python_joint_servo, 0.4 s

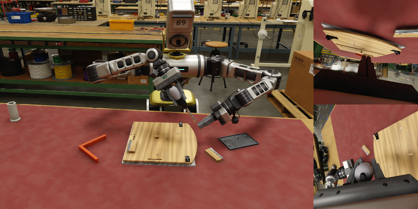R joints 98 36 -71 108 -94 73 -92, 472 -24 215, 42 49 -76, -8 -82 -57, 33. L joints 86 52 -88 101 -51 49 -57, 463 74 92, 5 -82 -58, 100 4 3, 2. Torso joints 238. Base. Camera 1408 -137 628, -91 2 -42, 2 100 0
right.servo_j([1.709, 0.628, -1.246, 1.889, -1.636, 1.281, -1.607])
right.gripper.move(0.033)
left.servo_j([1.497, 0.914, -1.535, 1.759, -0.888, 0.864, -0.987])
left.gripper.move(0.002)
torso.move(0.238)
base.move(0.000, 0.000, 0.000)

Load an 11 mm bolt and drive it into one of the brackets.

right.servo_j([1.710, 0.629, -1.245, 1.890, -1.636, 1.281, -1.606])
right.gripper.move(0.023)
left.servo_j([1.518, 0.900, -1.532, 1.766, -0.895, 0.864, -0.952])
left.gripper.move(0.000)
